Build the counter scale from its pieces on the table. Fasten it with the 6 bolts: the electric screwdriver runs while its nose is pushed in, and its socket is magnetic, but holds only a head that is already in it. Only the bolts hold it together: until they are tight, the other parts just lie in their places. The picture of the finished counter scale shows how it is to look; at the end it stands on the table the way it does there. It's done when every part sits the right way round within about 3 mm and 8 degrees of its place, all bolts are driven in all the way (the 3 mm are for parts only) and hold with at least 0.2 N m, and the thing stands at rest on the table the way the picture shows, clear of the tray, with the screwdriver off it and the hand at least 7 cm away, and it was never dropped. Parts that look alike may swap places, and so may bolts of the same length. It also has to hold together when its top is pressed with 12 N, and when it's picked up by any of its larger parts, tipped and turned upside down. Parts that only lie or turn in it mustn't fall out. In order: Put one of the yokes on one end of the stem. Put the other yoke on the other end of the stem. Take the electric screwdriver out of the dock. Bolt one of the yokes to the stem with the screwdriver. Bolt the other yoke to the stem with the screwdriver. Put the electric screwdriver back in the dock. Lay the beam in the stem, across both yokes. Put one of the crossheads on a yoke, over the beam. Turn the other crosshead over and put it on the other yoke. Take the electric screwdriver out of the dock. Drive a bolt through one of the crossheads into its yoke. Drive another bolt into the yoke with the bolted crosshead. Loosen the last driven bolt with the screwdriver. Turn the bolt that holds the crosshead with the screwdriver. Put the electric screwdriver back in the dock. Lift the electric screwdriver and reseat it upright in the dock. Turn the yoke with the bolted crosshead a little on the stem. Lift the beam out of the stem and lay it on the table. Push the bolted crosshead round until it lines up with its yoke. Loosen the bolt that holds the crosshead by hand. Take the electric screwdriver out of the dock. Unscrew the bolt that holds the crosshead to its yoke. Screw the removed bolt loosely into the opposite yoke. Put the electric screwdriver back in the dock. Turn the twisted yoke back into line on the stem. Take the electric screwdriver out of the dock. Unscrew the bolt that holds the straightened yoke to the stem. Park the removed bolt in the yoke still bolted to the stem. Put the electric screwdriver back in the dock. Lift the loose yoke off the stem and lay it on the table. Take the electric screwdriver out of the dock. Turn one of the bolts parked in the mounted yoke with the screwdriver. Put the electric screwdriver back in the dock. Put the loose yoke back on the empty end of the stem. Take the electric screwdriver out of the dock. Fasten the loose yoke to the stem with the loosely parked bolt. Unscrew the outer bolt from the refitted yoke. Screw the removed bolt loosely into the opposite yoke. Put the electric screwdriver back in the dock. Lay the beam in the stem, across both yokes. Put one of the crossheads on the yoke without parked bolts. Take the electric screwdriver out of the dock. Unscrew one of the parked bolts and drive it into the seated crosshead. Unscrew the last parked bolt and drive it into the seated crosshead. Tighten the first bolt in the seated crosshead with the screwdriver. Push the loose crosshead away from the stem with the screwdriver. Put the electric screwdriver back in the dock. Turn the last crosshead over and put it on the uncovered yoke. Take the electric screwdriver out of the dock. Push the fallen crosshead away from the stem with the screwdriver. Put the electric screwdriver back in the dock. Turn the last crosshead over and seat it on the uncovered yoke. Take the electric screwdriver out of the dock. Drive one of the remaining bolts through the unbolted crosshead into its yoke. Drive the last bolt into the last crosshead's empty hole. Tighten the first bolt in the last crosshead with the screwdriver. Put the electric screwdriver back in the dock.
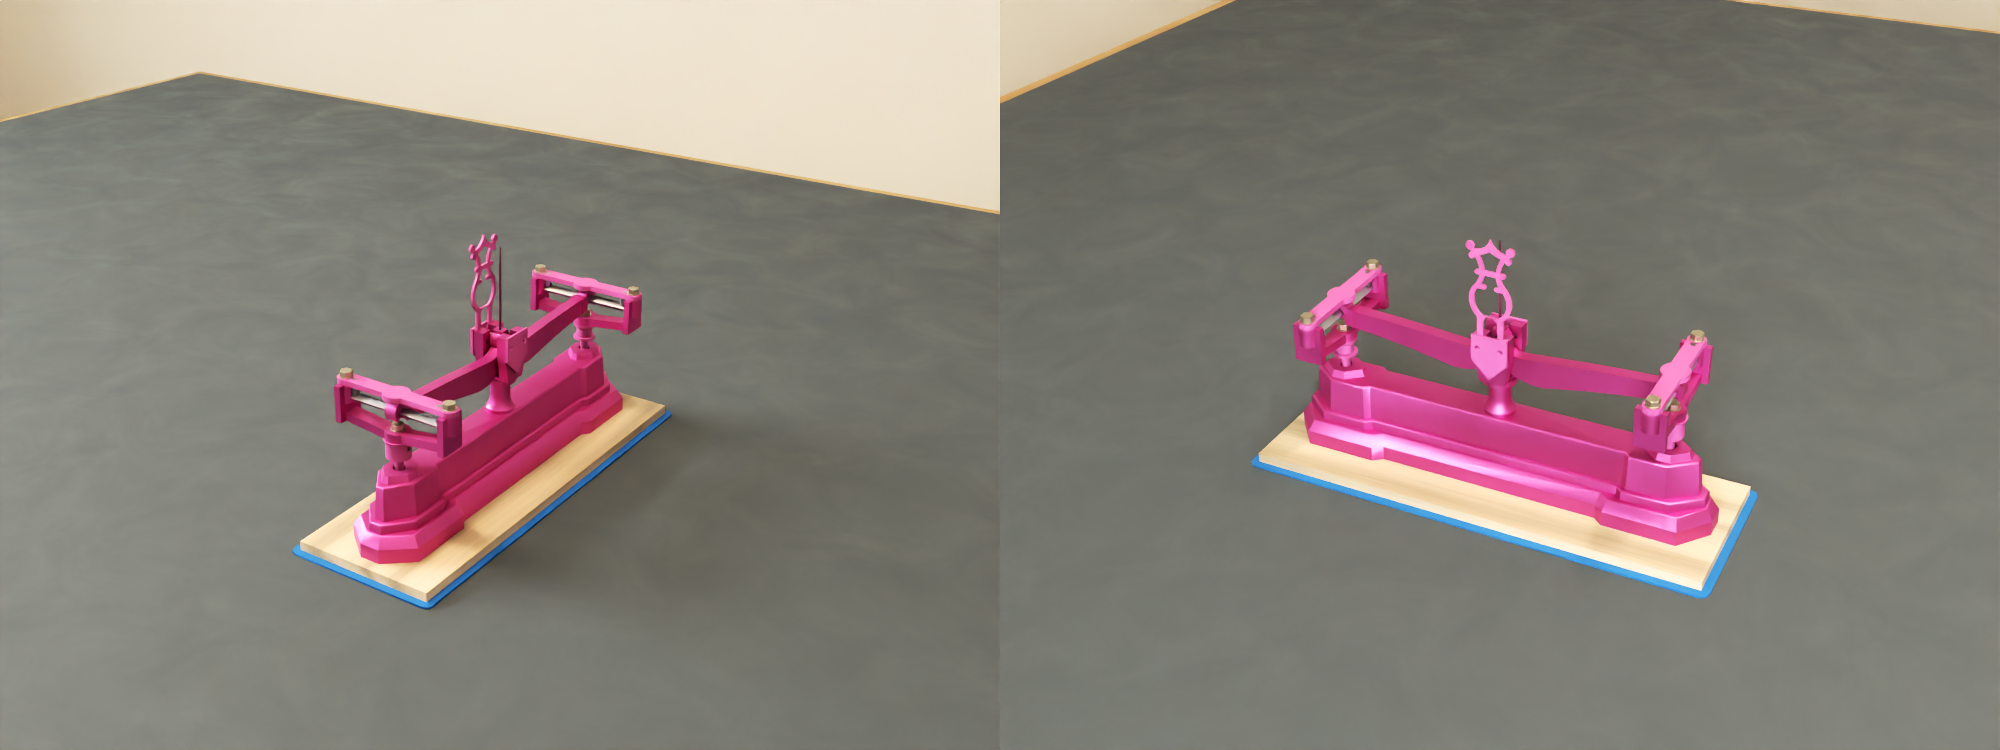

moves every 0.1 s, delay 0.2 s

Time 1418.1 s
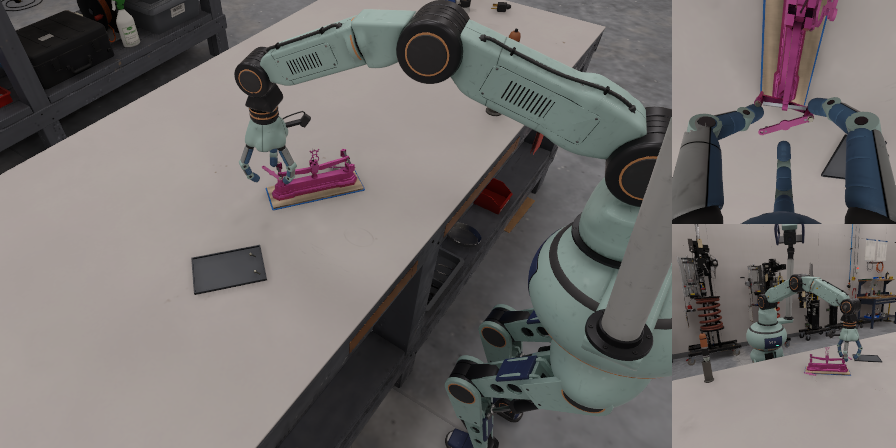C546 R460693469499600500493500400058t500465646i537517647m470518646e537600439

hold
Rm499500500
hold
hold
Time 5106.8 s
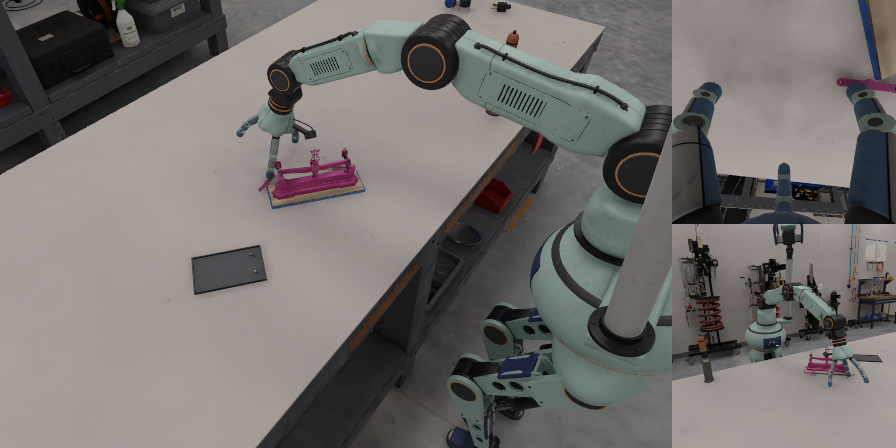C546 R454704505471594517423487437142t500418647i571541647m429541647e542612454

hold
hold
hold
hold
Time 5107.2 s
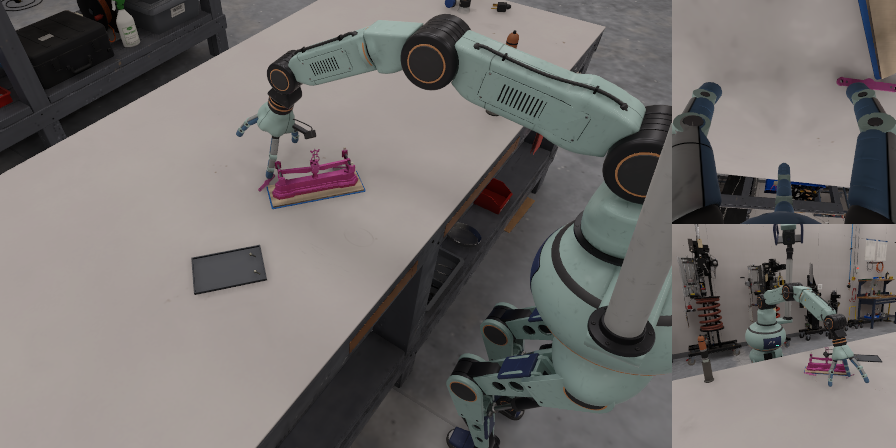C546 R453704505471594517423488437142t500418647i571541647m429541647e542612454

Ri500499500
hold
hold
hold
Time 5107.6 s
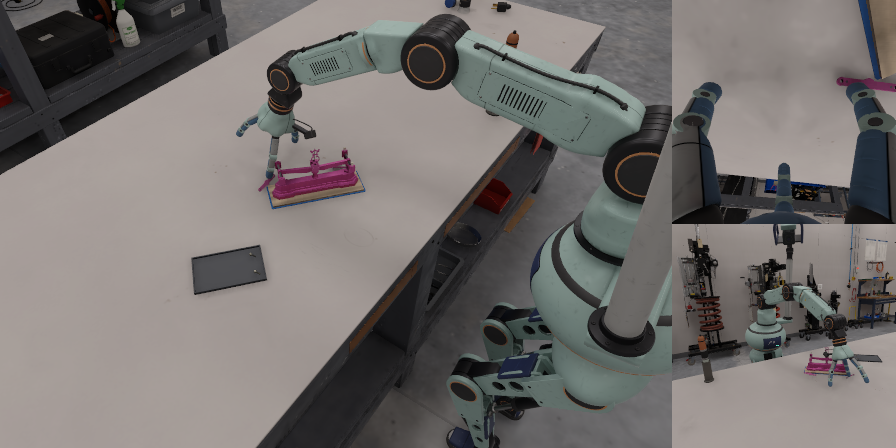C546 R453704505471594517423488437142t500418647i571541647m429541647e542612454

hold
hold
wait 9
Ri500500501
hold
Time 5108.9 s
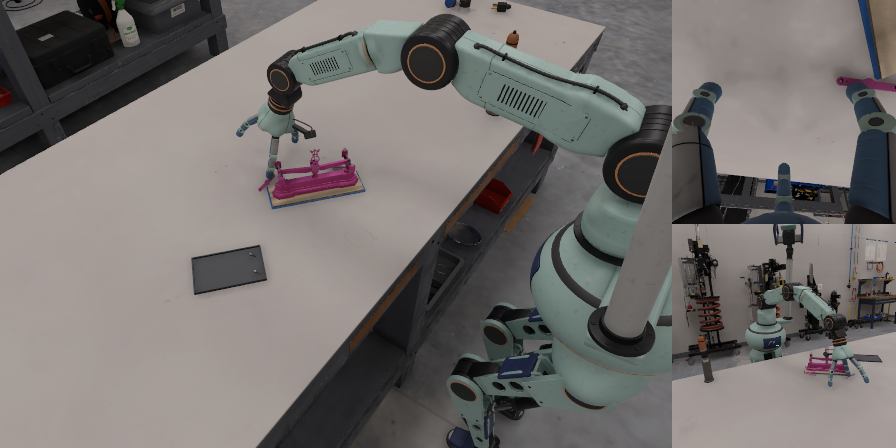C546 R453704505471594517423488437142t500418647i571541646m429541647e542612454

R501500500
R502501501
R503501503
R504501504
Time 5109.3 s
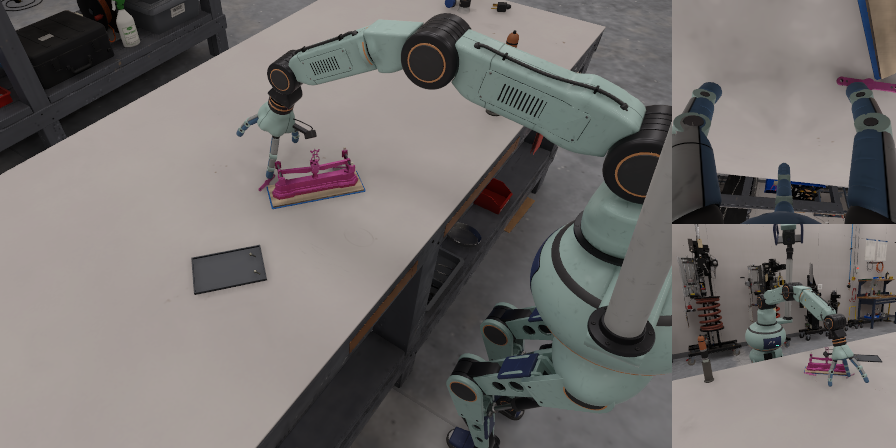C546 R454704506471594517423487437142t500418647i571542647m429541647e542612454

R505501505i499499500
R506500505
R506500505
R506500505i500499499
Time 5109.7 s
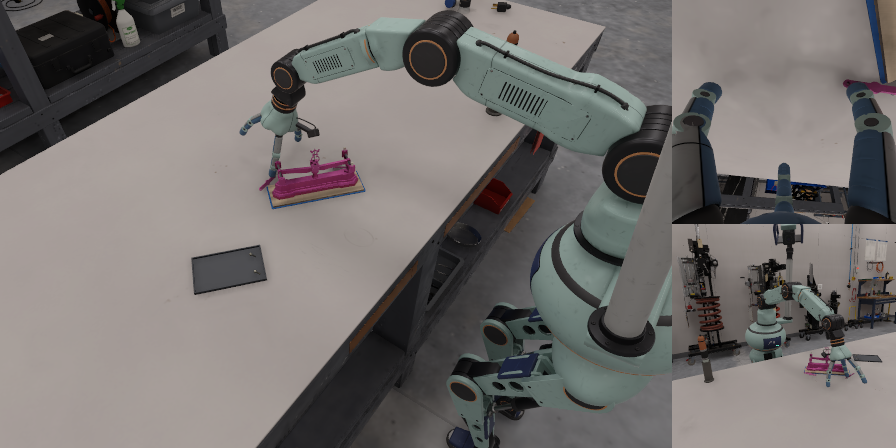C546 R456704507471594517423487437142t500418647i571542647m429541647e542611455

R506499505
R506499505
R506500506
R507500506
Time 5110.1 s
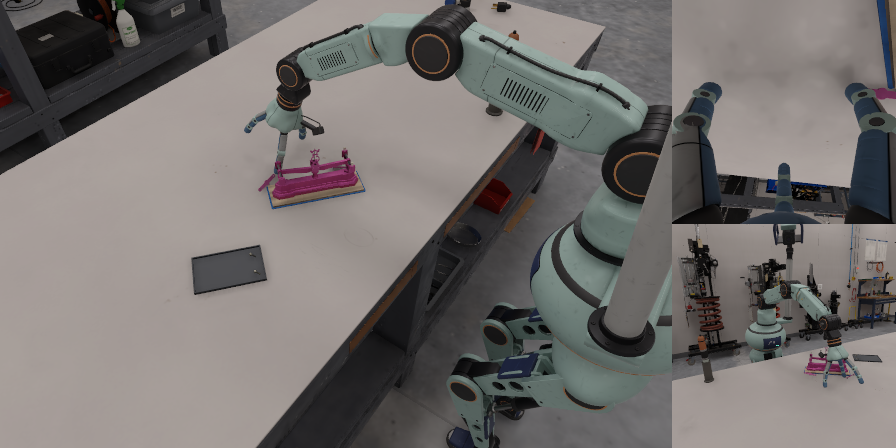C546 R459704510471594517423488437142t500418647i570540646m429541647e544609456

R509500507
R509500508
R509500508
R508500507
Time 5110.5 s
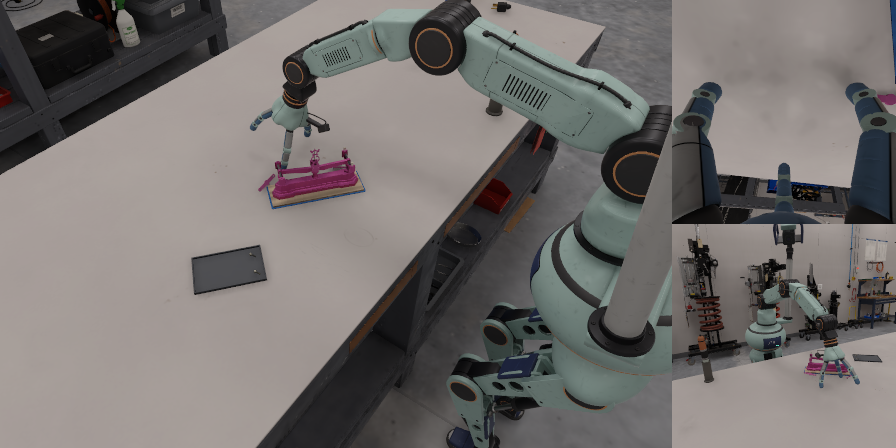C546 R462704513471594517424488437142t500418647i570541646m429541647e546607458

R508500507
R509500509
R509500509
R510500508
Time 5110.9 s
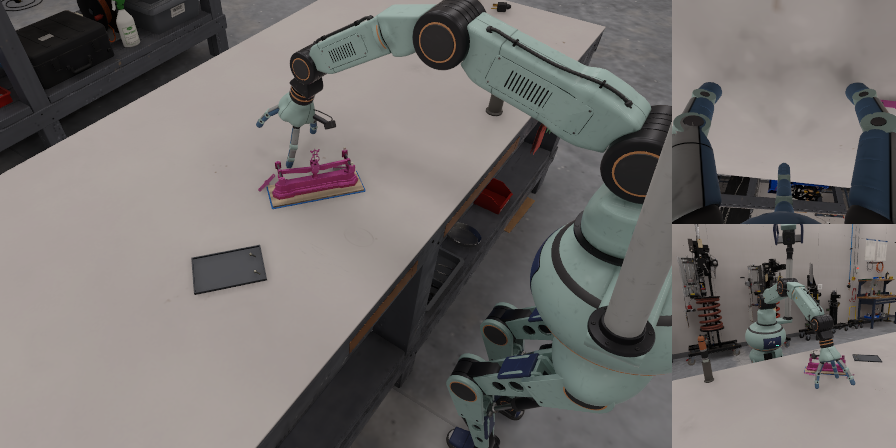C546 R466704516471594517424488437142t500418647i570541646m429541647e547605460

R510500508
R510500508
R510500508
R509500508
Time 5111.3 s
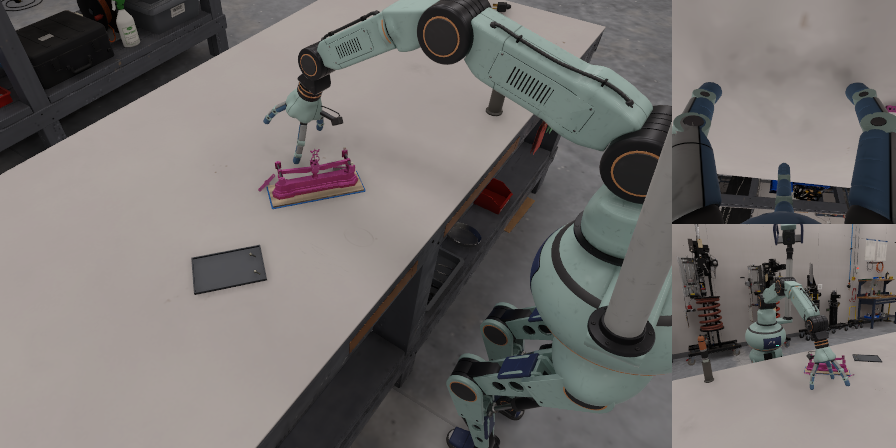C546 R470704520470594517424488437142t500418647i570541646m429541647e549604462

R508500508
R508501508
R508501507
R507500505
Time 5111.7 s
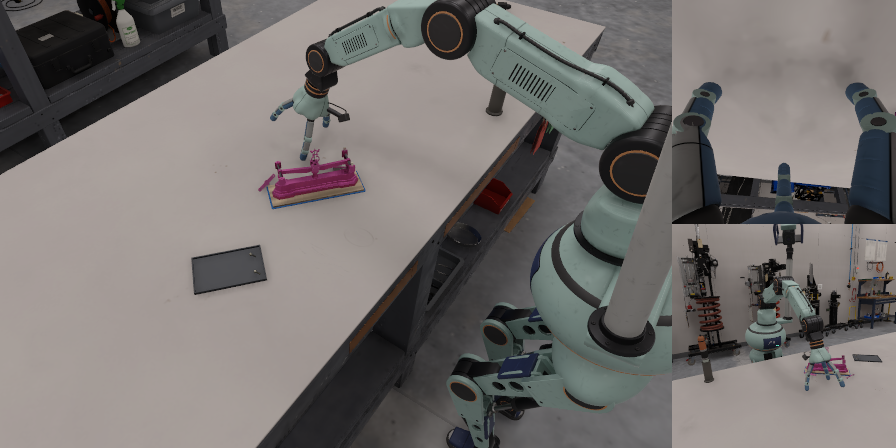C546 R474704524471594517423487437142t500418647i570541646m429541647e551603464

R504497503
R502495501
R500492500
R500488501
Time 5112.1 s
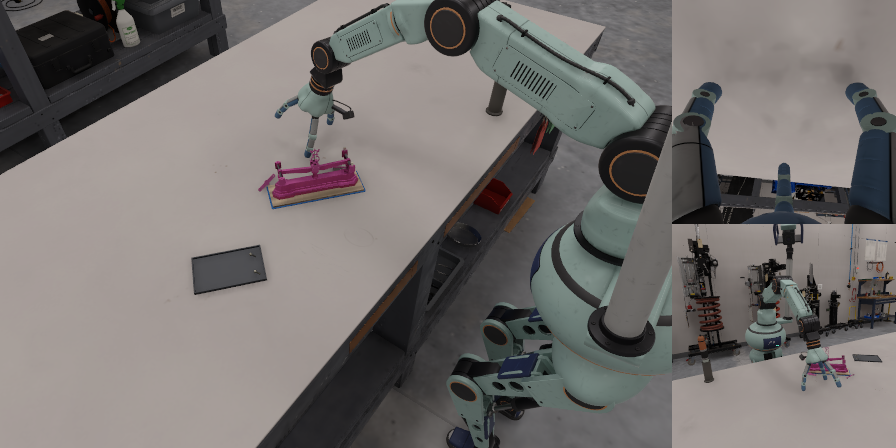C546 R476703525470594517424487437142t500418647i570541646m429541647e552602465

R499484501
R499482500
R500484499
R500488499
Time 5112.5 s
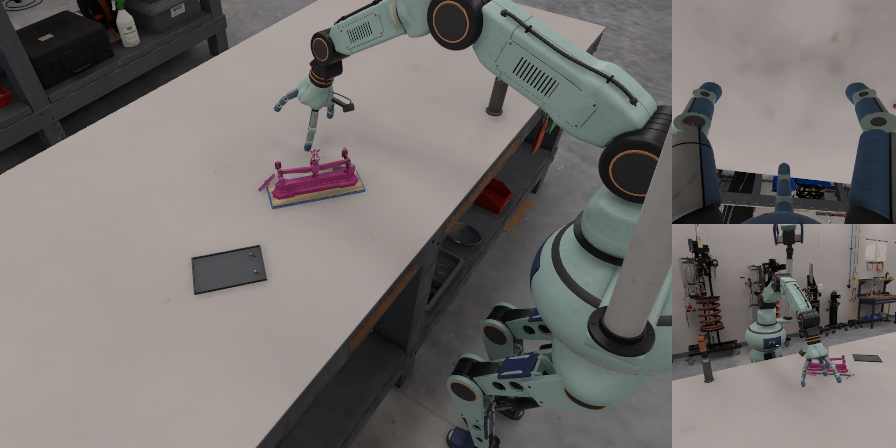C546 R476698525471594517424488437142t500418647i570541646m429541647e553599464

R500493500
hold
hold
hold
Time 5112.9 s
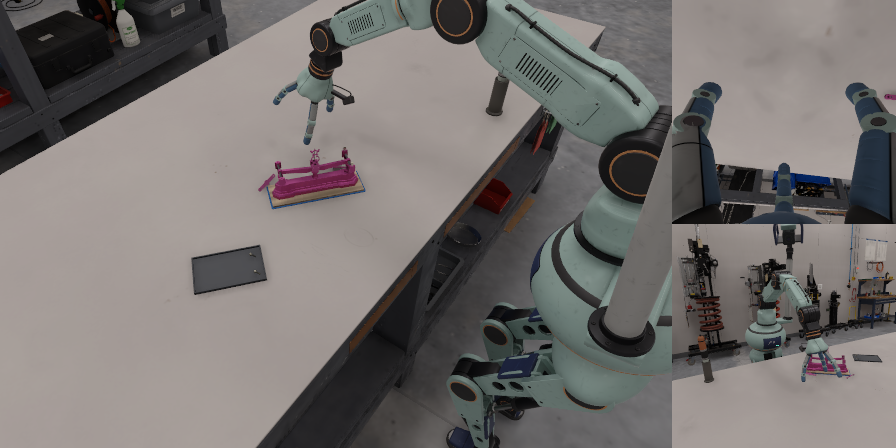C546 R476693525471594517423488437142t500418647i570541646m429541647e554596463

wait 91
R499500499
R498500497
R495500494
R490500491
R487500488
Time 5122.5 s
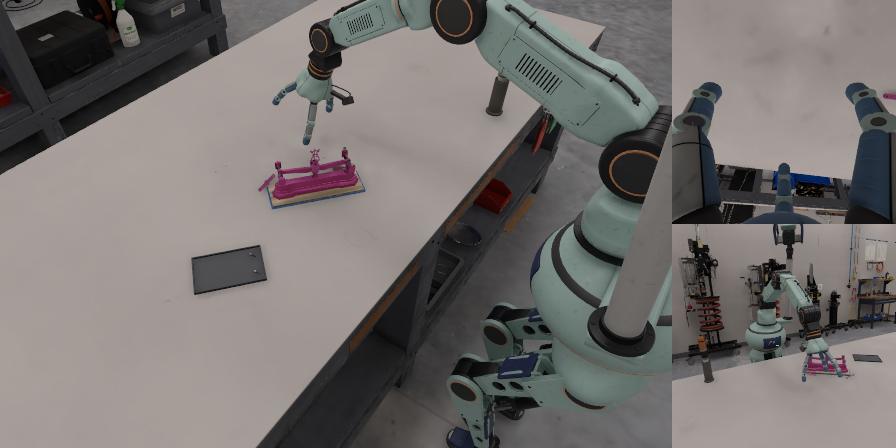C546 R475693524471594517423487437142t500418647i570541646m429541647e553596463

R484500485
R483501483
R483501483
R482500484
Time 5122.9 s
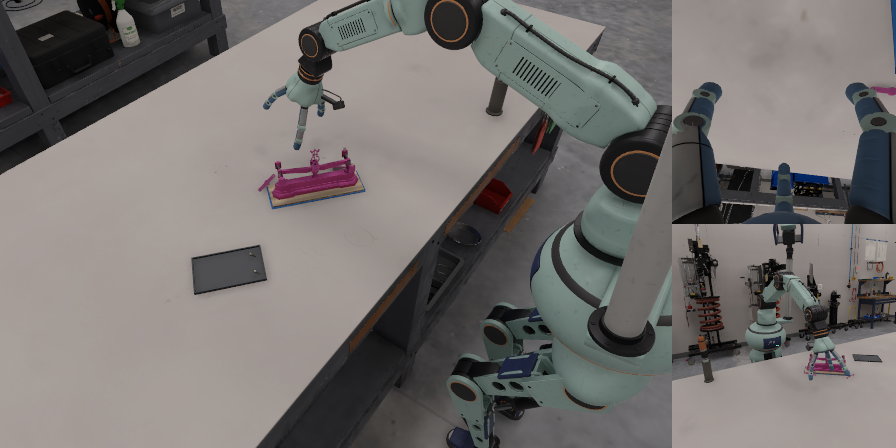C546 R468693518471594517423488437142t500418647i571541646m429541647e550598460

R482500484
R482501484
R482501483
R483500484
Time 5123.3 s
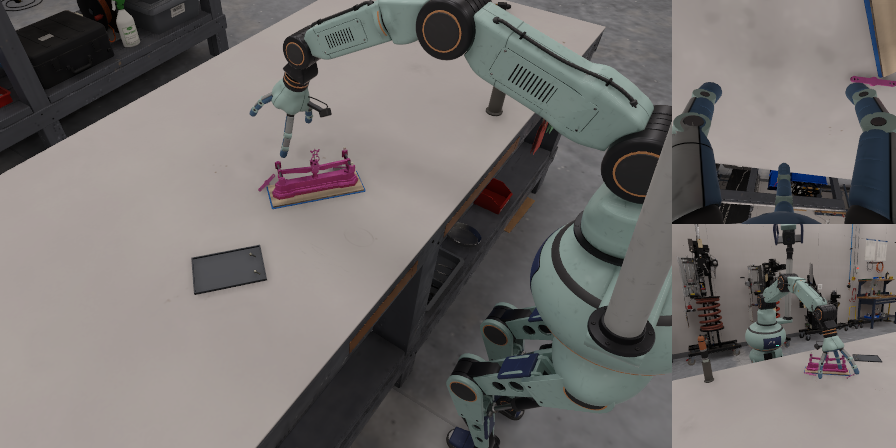C546 R460693510471594517423488437142t500418647i571541646m429541647e546601456

R484500485
R486502487
R489505489
R493508492
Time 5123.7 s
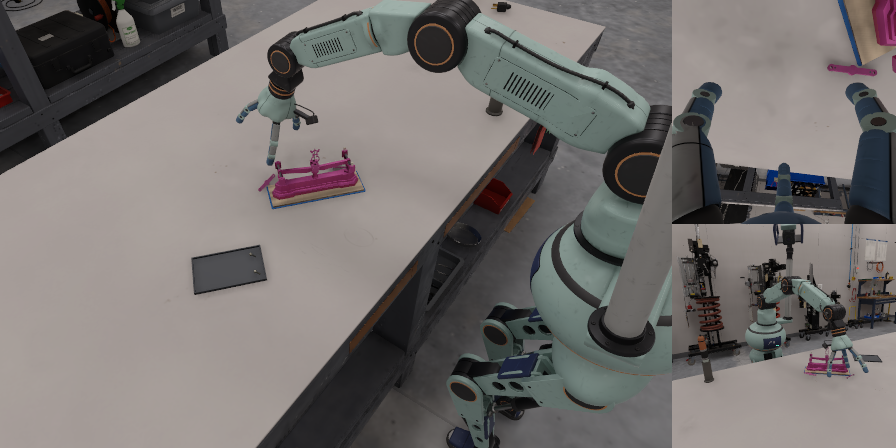C546 R454694504471594517423488437142t500418647i570541646m429541647e543603453

R496511496
R499513499
R500512500
R500510500
